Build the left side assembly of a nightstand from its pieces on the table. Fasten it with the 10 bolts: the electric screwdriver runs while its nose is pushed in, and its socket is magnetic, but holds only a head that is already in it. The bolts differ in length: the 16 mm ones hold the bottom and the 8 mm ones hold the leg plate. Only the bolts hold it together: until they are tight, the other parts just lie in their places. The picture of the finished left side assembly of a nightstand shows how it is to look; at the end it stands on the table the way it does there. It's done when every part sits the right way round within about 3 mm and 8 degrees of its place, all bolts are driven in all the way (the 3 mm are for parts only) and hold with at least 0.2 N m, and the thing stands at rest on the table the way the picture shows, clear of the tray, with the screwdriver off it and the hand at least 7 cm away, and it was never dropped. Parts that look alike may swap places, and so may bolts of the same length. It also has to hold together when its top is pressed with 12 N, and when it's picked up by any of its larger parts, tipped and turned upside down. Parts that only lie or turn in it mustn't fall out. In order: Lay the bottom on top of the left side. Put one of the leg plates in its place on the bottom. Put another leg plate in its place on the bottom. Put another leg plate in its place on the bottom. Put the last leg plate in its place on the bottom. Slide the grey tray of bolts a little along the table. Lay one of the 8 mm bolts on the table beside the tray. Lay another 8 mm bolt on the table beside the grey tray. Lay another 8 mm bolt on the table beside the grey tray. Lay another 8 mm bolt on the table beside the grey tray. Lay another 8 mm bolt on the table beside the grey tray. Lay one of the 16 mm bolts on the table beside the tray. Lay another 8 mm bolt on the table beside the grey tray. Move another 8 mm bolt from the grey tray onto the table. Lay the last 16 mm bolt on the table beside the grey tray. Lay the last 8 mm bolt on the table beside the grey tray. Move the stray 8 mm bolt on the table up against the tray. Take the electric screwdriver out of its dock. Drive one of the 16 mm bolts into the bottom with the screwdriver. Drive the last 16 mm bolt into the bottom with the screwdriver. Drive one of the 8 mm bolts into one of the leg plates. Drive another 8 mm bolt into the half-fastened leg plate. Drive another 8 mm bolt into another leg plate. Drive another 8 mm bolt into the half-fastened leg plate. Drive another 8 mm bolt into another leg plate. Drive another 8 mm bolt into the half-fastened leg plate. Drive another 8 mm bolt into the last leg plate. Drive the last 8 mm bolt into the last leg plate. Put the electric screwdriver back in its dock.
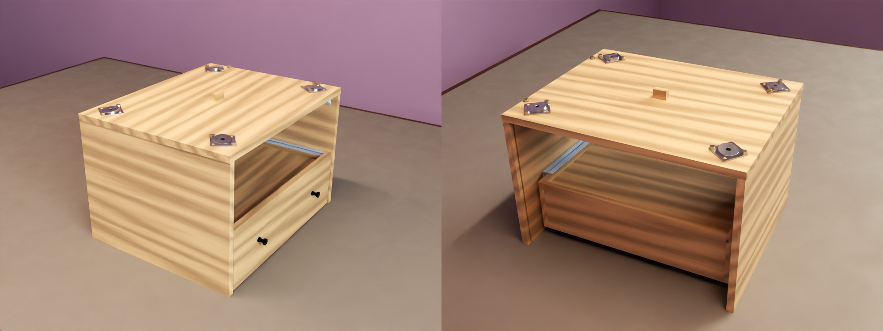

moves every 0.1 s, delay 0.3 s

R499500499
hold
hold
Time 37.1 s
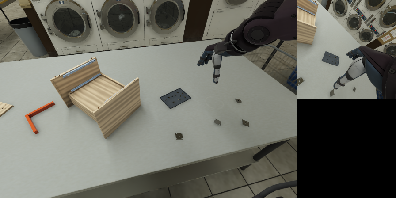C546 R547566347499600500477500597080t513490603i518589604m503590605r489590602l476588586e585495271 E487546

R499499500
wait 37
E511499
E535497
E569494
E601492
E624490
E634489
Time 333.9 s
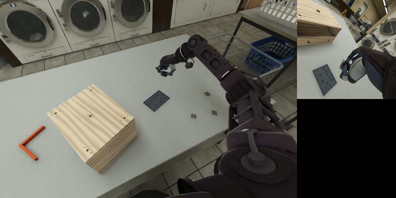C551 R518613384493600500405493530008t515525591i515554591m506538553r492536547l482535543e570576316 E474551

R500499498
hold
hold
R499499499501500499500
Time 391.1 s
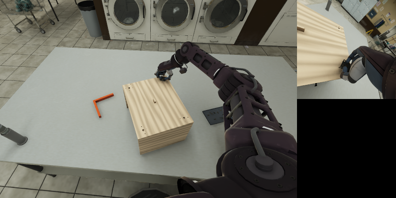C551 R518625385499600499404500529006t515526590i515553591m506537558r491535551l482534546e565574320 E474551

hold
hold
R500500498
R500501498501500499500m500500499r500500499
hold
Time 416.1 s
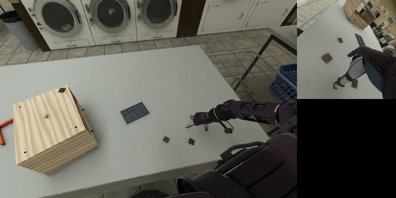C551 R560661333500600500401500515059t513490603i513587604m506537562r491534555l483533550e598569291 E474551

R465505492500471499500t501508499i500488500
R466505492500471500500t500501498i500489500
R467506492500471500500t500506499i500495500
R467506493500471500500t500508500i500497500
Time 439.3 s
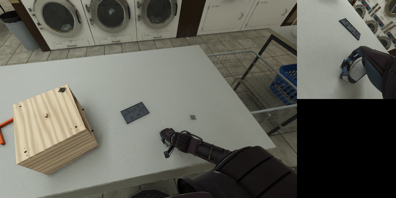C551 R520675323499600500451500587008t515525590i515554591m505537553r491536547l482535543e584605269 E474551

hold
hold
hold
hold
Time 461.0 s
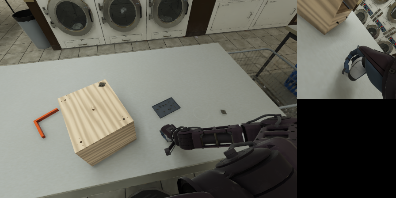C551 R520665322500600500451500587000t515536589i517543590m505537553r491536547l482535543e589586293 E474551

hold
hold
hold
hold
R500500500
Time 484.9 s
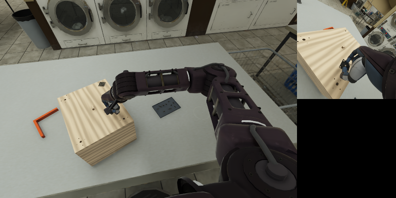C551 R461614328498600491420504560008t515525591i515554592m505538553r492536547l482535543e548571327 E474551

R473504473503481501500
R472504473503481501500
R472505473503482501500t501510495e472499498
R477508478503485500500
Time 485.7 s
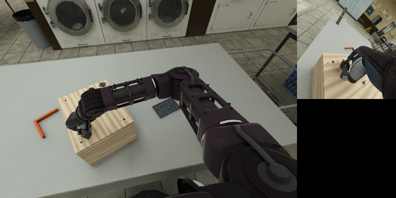C551 R437619308500600499401500511008t514525591i515554592m505538553r492536547l482535543e524574327 E474551

hold
hold
hold
hold
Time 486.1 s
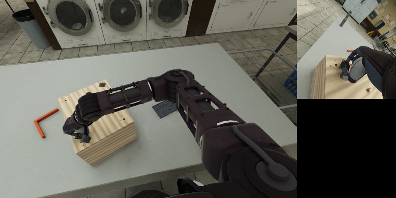C551 R435622306499600500400499506008t514525591i515554592m505538553r492536547l482535543e523575326 E474551

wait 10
R500501495499500499500
R501503491498500499500
R502504488498500500500
R502504488498500500500
R502505490498500500500
R501506494
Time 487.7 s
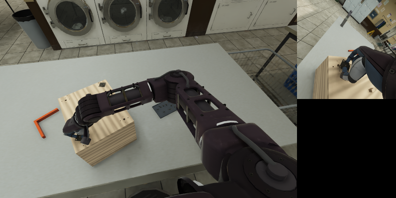C551 R435623304500600498400500506008t514525591i515554592m505538553r492536547l482535543e522576326 E474551

R500504497
hold
R500500499
R500500499
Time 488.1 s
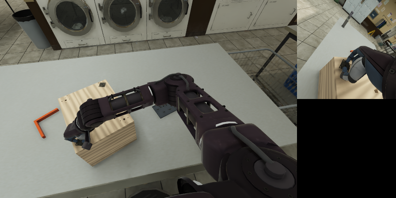C551 R436625301500600496400500506008t514525591i515554592m505538553r492536547l482535543e523578325 E474551

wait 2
Rt501509496i501491496
R499500499t501507497i501493497
R499501499t501506497i501495497
R500502499t501505498i501495498
Rt501504498i501496498
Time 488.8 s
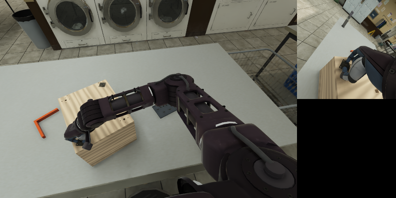C551 R436625301500600496400500506008t514525591i515554592m505538553r492536547l482535543e523579325 E474551

R500501499t500503498m500500501r500500501
R499501499i500497498m500500502l500499501
R499502499i500497499r500499501
Rt500503499i500498499m500500502r500499501l500499502
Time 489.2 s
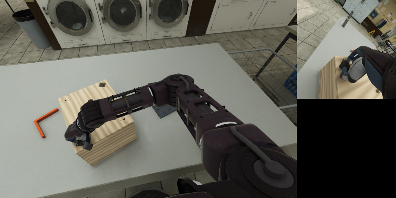C551 R436626301500600496400500506008t515525591i515554591m505538553r492536547l482535543e523579325 E474551

R500500499r500499501
Rr500500501
Rt500502499m500499501r500500501l501500501
hold
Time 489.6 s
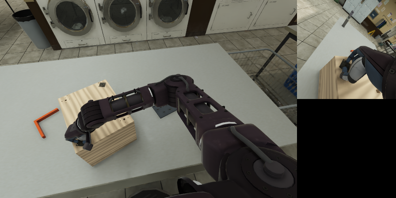C551 R436626301500600496400500506008t515525590i515554591m505537555r492535549l482534544e523579325 E474551

Rr500500501
hold
hold
hold
Rm500500501
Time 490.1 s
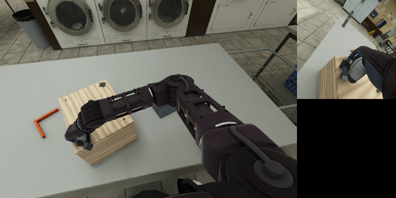C551 R436626301500600496400500506007t515525590i515554591m505537556r492535550l482534546e523579325 E474551

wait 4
Rt500501500i500499500
Rt500499500i500501500
Rt500498500i500502500
hold
Rt500498500m500500501r500500501l500500501
Rm500500503r500499503l500499503
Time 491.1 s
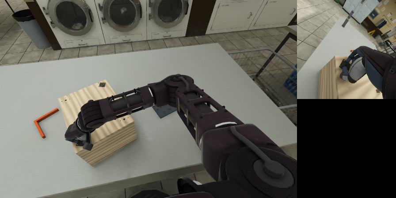C551 R436626301500600496400500506008t515525590i515555591m505537557r492535550l482534546e523579325 E474551

Rm500500504r500499504l500499503
Rl500499503
Rm500500502r500500502
hold
Rm500500501
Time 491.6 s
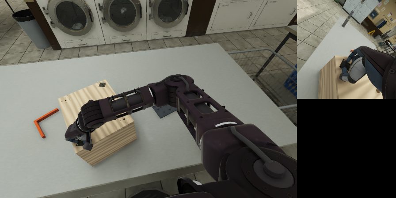C551 R436626301500600496400500506011t515523590i515556591m505536560r492534553l482533548e523579325 E474551

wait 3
R499499498
R499496499
R500492500
R500490502
R500490505
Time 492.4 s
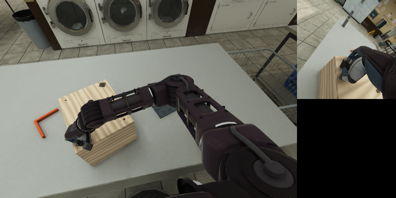C551 R436626301500600496400500506011t515523590i515556591m505536562r492534555l482533550e523579325 E474551

R500491509
R500491512
R500494509
R500497503
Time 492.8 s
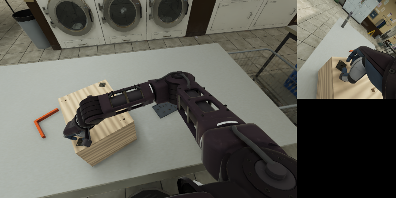C551 R437622303500600496400500506011t515523590i515556591m505536562r492534555l482533550e523577326 E474551

hold
hold
hold
hold
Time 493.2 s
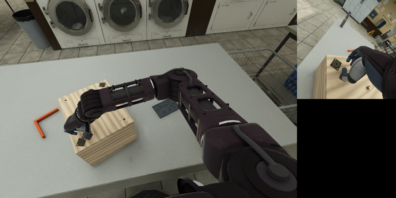C551 R437620306500600496400500506011t515523590i515556591m505536562r492534555l482533550e524575326 E474551

hold
hold
hold
hold
hold
hold
hold
R499500499
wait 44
R505500492
R517500478
R526500466
R530499461
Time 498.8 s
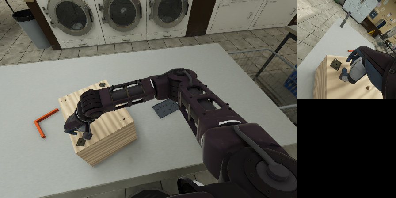C551 R437620306500600496400500506011t515523590i515556591m505536562r492534555l482533550e524575326 E474551

R529499461
R528500461
R523500468e507508497
R512500483
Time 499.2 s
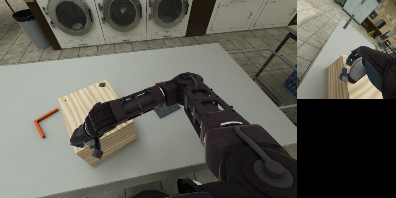C551 R447620293499600496400500506011t515523590i515556591m505536562r492534555l482533550e530578326 E474551

hold
hold
hold
hold
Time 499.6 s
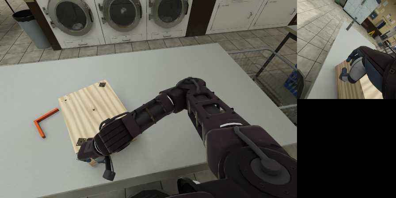C551 R455620282499600496400499506011t515523590i515556591m505536562r492534555l482533550e533582324 E474551

hold
B499496500
B496487500
B493477500
B491468500
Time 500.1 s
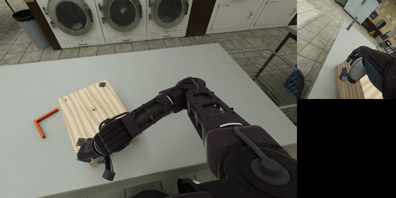C551 R455620282500600496400500506011t515523590i515556591m505536562r492534555l482533550e533582324 E474551

B489459500
B487452500
B486447500
B485444500
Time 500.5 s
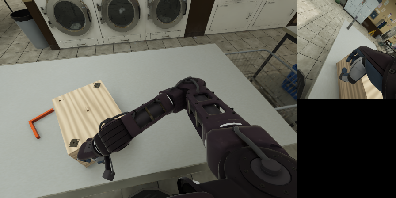C551 R456620283500600496400500506011t515523590i515556591m505536562r492534555l482533550e534582325 E474551

B484441500
B483440500
B483441500
B485444500
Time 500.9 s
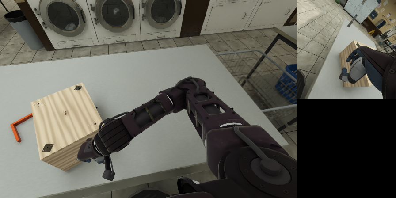C551 R455620282500600496400500506011t515523590i515556591m505536562r492534555l482533550e533582324 E474551

B486448500
B487454500
B489462500
B492470500
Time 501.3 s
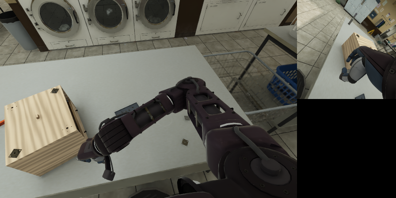C551 R455620282499600496400500506011t515523590i515556591m505536562r492534555l482533550e532582324 E474551

B495479500
B497489500
hold
hold
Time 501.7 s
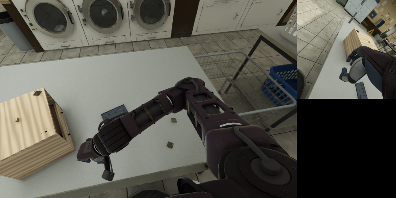C551 R455620282499600496400500506011t515523590i515556591m505536562r492534555l482533550e531582324 E474551

hold
hold
hold
hold
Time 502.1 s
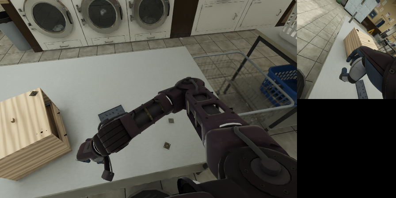C551 R455620282500600496400500506011t515523590i515556591m505536562r492534555l482533550e532582324 E474551

hold
hold
hold
hold
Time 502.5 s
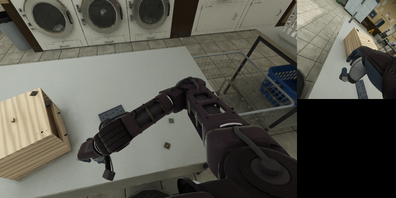C551 R455620282500600496400500506011t515523590i515556591m505536562r492534555l482533550e533582324 E474551

hold
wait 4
R504503504t500499500i500501500
R516509515
R528515525501501500500t499499500
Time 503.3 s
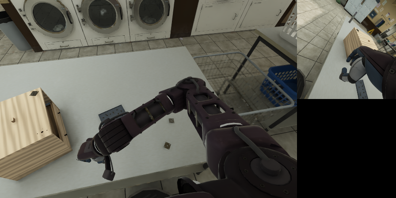C551 R455620282500600496400500506011t515523590i515556591m505536562r492534555l482533550e533582324 E474551

R534518529
R533518529500501500500t500499500
R532517529500502500500t500499500
R531516530i500501500
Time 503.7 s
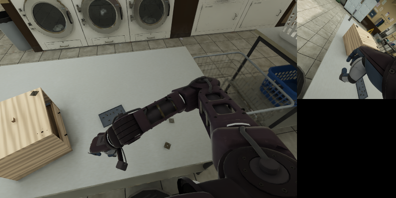C551 R463624290500600496400500507012t514522590i515557591m505536562r492534555l482533550e543581324 E474551

R532517530501501499500
R533517530501501499500t500499500e532483490
R533517530501502500500
R532517531
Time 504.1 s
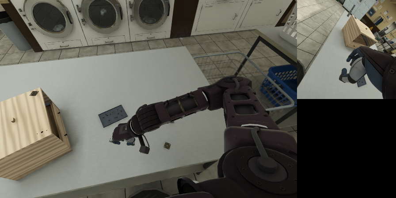C551 R477632303499600496400500509013t514521590i515558591m505536562r492534555l482533550e563577320 E474551

R532518530
R532517530501501500500t500499500i500501500
R532517529
R532517529501502499500
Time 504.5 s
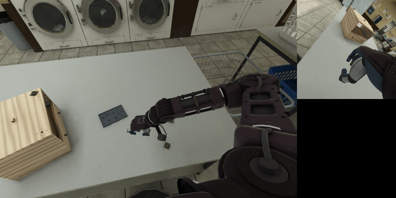C551 R491639316499600497401500510014t514520590i515558591m505536562r492534555l482533550e575570316 E474551

R532518530
R531517530t500499500
R532517531501501500500
R533518531i499501500
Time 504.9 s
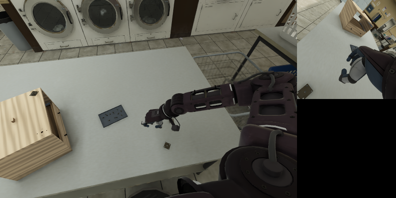C551 R505647329500600498401500512015t514520590i515559591m505536562r492534555l482533550e581566313 E474551

R534517529501501500500
R533516528501501500500t500499500
R533517529i500501500
R527515524501501500500
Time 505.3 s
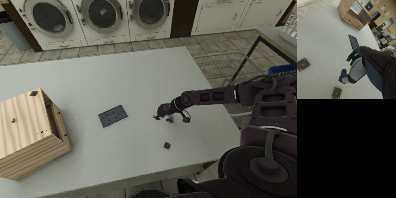C551 R519654342500600498401500514016t514519590i514560591m505536562r492534555l482533550e582567311 E474551

R514508513
hold
hold
hold
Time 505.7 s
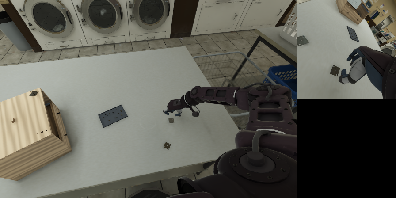C551 R531661353499600499401499515018t514518590i514561592m505536562r492534555l482533550e581574309 E474551

hold
hold
hold
hold
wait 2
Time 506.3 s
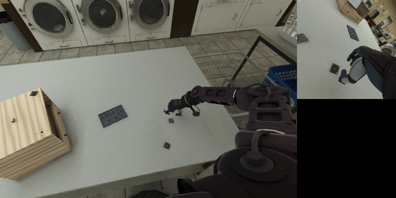C551 R532661353500600499401500515018t514518590i514561592m505536562r492534555l482533550e581575309 E474551

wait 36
Rt500500501i500500501
Rt500497506i499505507
Rt500488512i498515512
Rt501477512i499523510
Rt499477507i500520505
Rt498484501i501510501
Ri501504500
hold
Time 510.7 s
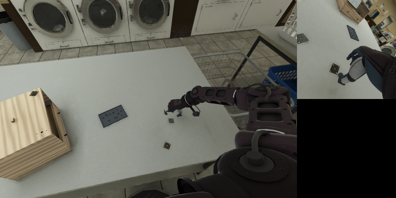C551 R532661353500600499401500515038t514506602i512577604m505536562r492534555l482533550e581575309 E474551

hold
hold
Rt500503501i499497501
R501506498500493500500t500516501i499488501
R503514495500484499500i500488501
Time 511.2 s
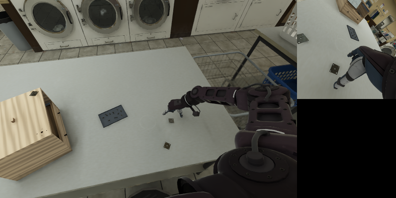C551 R532661353500600499401500515059t512490603i513588604m505536562r492534555l482533550e581575309 E474551

R503518495500483499500i500490500e484515505
R502517497500489500500t500509499i500491499
R500510499t500513500i500490500
R500504498i500489500
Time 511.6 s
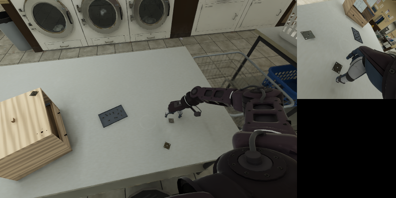C551 R533665352500600499400500501039t512504605i513575606m505536562r492534555l482533550e579577310 E474551

Rt501506500i501495500
Rt501517496i502483496m500500498r500500498l500501498
Rt503529490i504472490m500500497l500500498
Rt503530488i504472488r500500498
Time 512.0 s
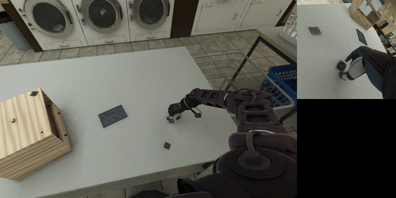C551 R533669352500600499400500495021t512516605i513564606m505536562r492534555l482533550e575581310 E474551

Rt499487504i498513504m500500502r500500502l500500502
Rt499482505m500500502l500500502
Rt499483504m500500502
Rm500500501
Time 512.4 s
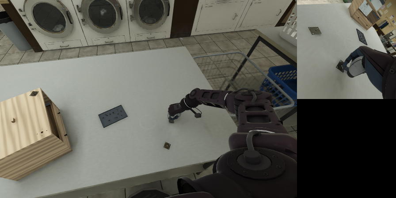C551 R533669352500600499400500495000t514536599i515544600m505536559r492534553l482533548e575581310 E474551

hold
hold
hold
hold
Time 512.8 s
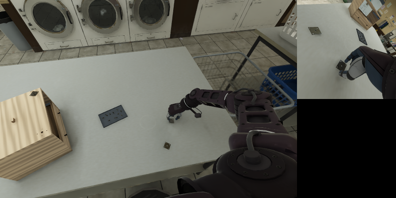C551 R533669352500600499400500495017t512518604i513561606m505536562r492534555l482533550e575581310 E474551

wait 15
R499500500
R499502500500499499500
R499503500
R499503499
R499503499
R499503499
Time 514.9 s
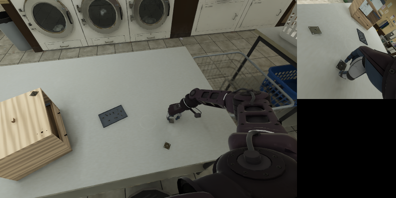C551 R533670352501600499400501494018t512518604i513561606m505536562r492534555l482533550e574582311 E474551

R499502499
R499502499
R500502499
R500503499
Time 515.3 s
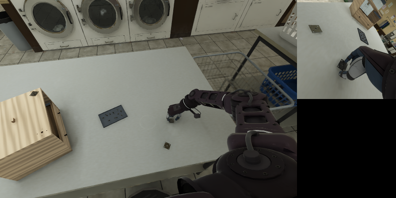C551 R533671352501600499400501494018t512518604i513561606m505536562r492534555l482533550e573583311 E474551

Ri499499499
R500501499
R500499499i499498499
Ri500498500
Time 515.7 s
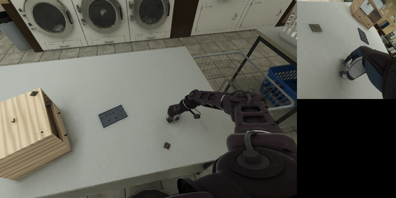C551 R533672352501600499400501494018t512518604i513562606m505536562r492534555l482533550e573584311 E474551

Ri500498500
hold
hold
hold
